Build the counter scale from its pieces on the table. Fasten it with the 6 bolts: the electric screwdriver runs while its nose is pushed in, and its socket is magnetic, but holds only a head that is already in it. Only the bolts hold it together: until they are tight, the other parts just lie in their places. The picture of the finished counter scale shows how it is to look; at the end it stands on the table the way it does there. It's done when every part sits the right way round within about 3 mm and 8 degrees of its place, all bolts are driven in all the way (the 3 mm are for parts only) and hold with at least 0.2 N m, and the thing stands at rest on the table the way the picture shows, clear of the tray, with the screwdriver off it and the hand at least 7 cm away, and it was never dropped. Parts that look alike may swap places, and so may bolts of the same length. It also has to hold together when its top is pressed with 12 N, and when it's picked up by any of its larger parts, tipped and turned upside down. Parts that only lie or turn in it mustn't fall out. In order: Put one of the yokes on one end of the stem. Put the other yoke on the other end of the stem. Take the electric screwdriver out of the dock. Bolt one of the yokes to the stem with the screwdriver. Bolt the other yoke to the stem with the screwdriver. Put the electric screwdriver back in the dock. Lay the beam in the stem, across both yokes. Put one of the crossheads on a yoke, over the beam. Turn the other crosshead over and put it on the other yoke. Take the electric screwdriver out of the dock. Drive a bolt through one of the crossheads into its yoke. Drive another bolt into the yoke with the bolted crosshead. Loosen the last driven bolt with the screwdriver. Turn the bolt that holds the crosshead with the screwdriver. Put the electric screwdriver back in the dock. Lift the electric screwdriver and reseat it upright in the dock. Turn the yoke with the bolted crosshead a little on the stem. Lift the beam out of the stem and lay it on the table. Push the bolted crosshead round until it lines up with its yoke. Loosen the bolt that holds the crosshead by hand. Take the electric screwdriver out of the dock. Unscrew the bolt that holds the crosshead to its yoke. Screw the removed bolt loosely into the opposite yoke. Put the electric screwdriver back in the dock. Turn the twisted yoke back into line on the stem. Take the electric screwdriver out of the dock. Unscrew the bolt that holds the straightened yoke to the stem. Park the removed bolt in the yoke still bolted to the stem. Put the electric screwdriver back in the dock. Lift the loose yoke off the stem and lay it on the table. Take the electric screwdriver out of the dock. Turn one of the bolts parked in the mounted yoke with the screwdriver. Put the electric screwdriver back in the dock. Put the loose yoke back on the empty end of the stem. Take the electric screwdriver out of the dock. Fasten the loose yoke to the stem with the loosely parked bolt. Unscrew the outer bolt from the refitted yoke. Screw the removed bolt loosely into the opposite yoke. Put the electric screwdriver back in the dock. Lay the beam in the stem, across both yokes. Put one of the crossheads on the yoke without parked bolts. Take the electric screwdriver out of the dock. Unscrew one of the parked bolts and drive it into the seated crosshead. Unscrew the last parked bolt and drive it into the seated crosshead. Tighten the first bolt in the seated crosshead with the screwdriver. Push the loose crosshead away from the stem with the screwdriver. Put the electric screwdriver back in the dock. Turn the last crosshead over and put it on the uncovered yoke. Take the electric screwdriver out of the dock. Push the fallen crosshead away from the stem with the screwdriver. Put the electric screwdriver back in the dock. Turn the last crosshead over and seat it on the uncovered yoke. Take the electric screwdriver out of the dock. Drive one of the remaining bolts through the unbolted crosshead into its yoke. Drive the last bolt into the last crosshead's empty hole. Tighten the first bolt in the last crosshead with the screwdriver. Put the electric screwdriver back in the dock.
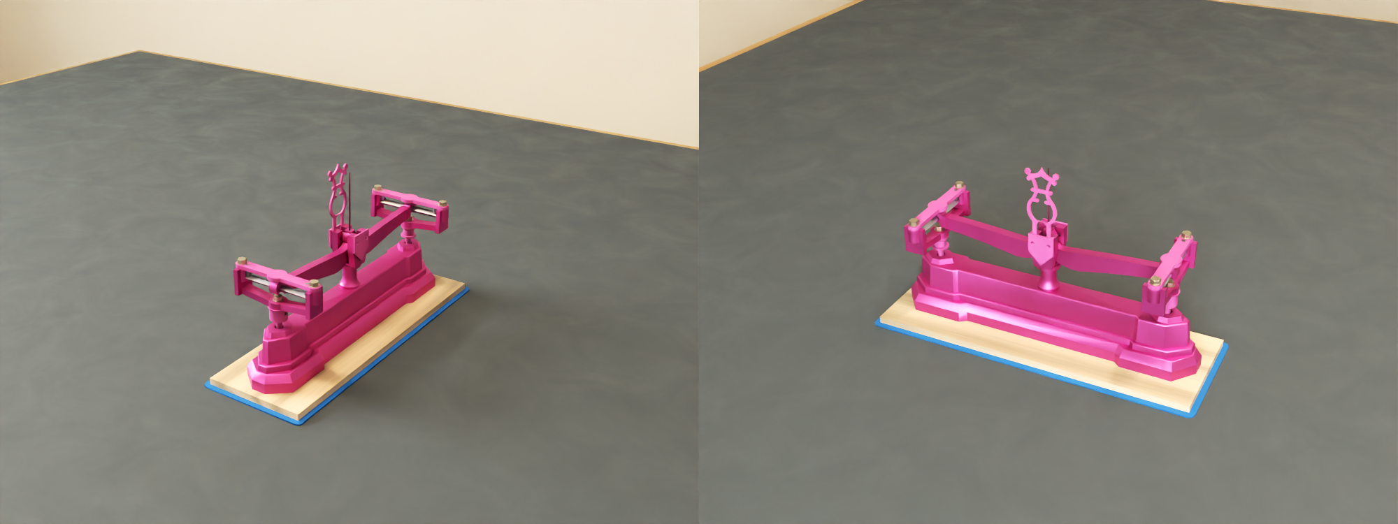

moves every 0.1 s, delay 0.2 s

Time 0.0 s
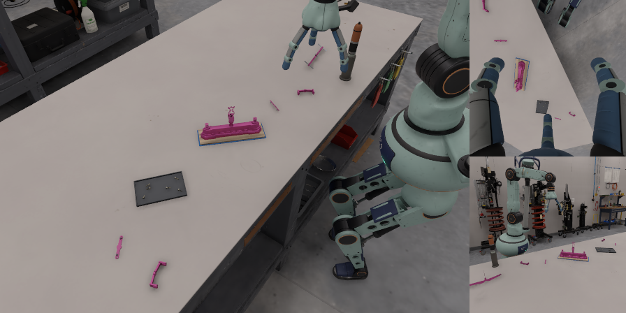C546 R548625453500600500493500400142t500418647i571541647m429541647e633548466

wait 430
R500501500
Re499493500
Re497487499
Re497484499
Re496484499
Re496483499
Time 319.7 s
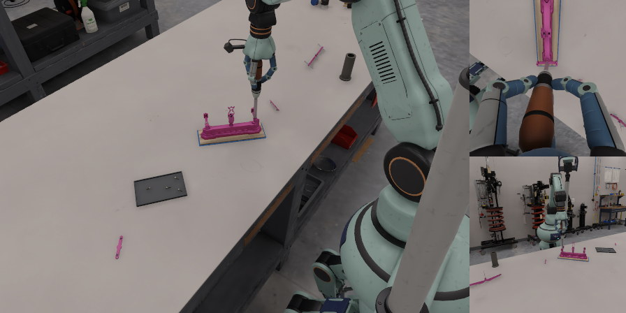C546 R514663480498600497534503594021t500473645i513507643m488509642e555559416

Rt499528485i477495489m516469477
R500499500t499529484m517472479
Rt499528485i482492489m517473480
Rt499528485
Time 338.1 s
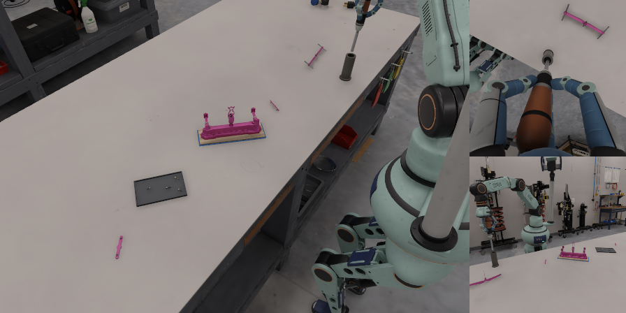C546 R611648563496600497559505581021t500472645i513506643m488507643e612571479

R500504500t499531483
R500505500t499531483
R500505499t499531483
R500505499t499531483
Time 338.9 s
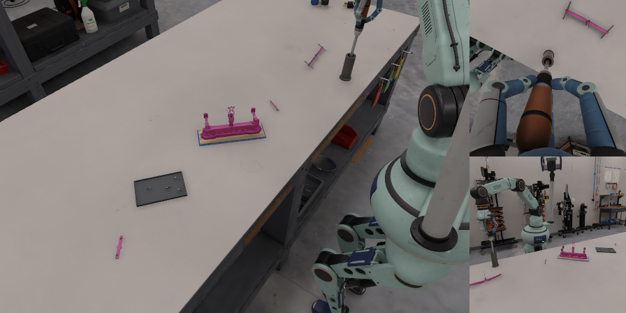C546 R611653562496600497559505581021t500472645i513506643m488507643e612572479

R500503500t499531483
R500501500t499531483
Rt499531483
Rt499531483
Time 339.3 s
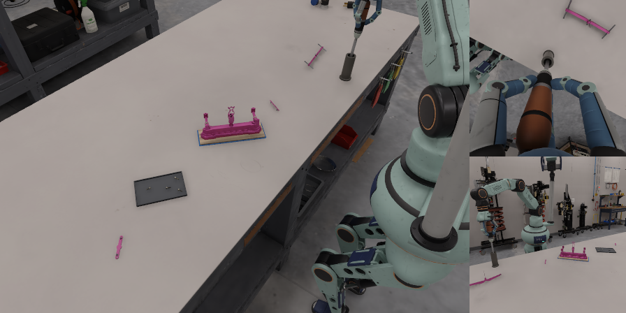C546 R611654562496600496559505581021t500472645i513506643m488507643e612572480

Rt499531483
R500499500t499531483
Rt499531483
Rt499531483
Rt499531483
R500500500t499531483
R500503500t499531483
R500507500t499531483
R500513500t499531483
R501519500t499531483
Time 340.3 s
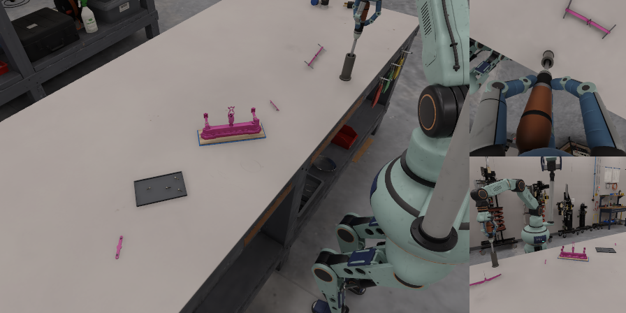C546 R611656563496600497559505581021t500472645i513506643m488507643e612573480

R501523500t499531483i486486489
R501525500t499531483
R500523499t499531483
R500519499t499531483m518476482
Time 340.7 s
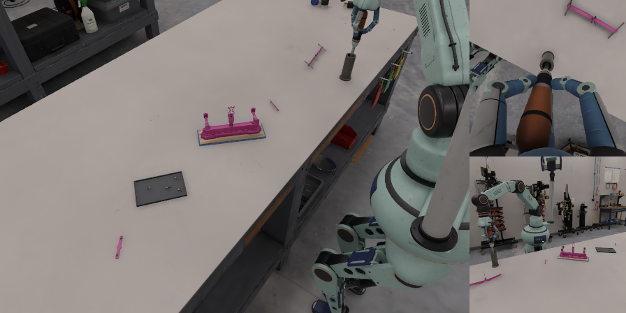C546 R611666563496600496559505580021t500472645i513506643m488507643e612576482

R500513499t499531483
R499508500t499531483
R499503500t499531483
Rt499531483
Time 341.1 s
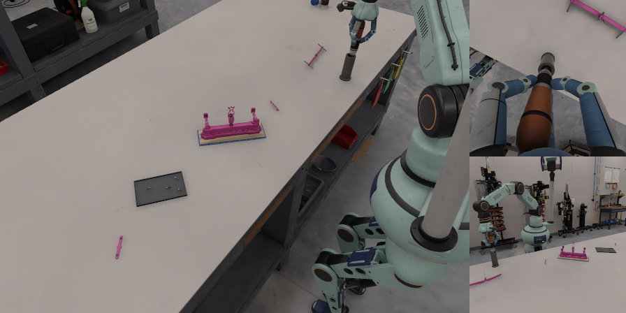C546 R611673562496600496559505580021t500472645i513506643m488507643e612578484

Rt499531483
Rt499531483
Rt499531483
Rt499531483
Rt499531483
Rt499531483
R500500500t499531483
R499502500t499531483
R499503499t499531483
R500503499t499531483
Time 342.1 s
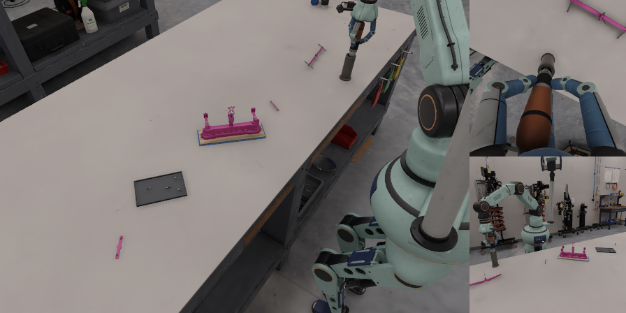C546 R611673562496600497559505580021t500472645i513506643m488507643e612578484

R501503500t499531483
R501504500t499531483
R500505499t499531483
R500505499t499531483
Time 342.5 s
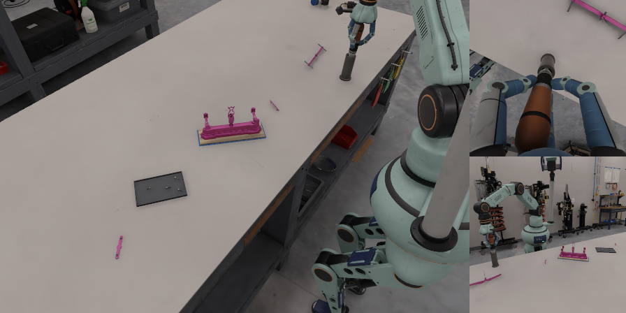C546 R611675562496600497559505581021t500472645i513506643m488507643e612579484

R500498500t499531483
Rt499531483i487486489
Rt499531483
R501499499t499531483
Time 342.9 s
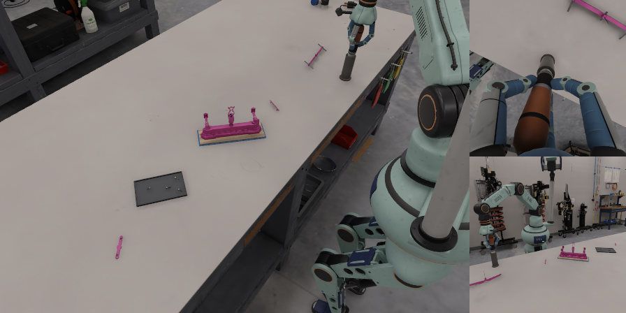C546 R611676562496600497559505580021t500472645i513506642m487507643e612579484

Rt499531483
Rt499531483
Rt499531483
Rt499531483
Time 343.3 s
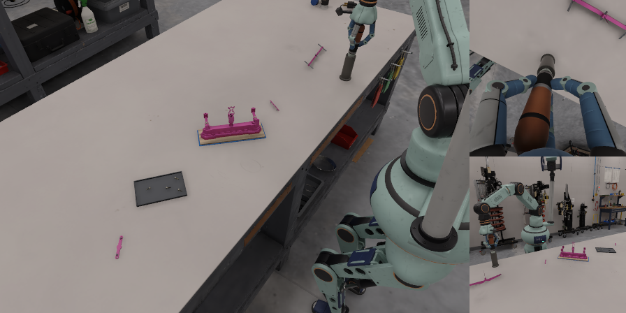C546 R611676562496600497559505580021t500472645i513506642m487507643e612579484

Rt499531483m518476481
Rt499531483
R500500499t499518492i492492495m511486491
Rt500502500i499499500m501498500
Rt500498500i501501500m498501500
Rt500497500i503502500m497501500
Rt500491500i513508501m486507501
Rt500487500i519511502m482510502
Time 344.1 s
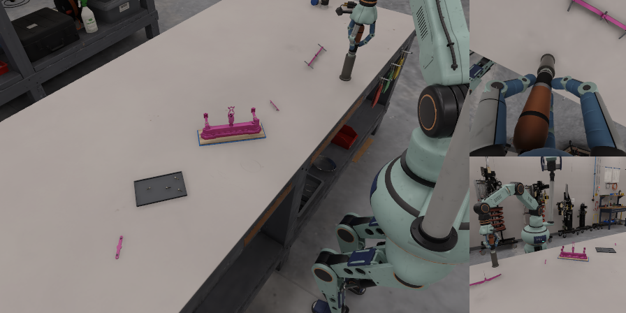C546 R611676562496600497559505580027t500469646i515507643m486509643e612579484

Rt500493501i515510503m485508503
Rt500501501
Rm497502501
Rt500502500
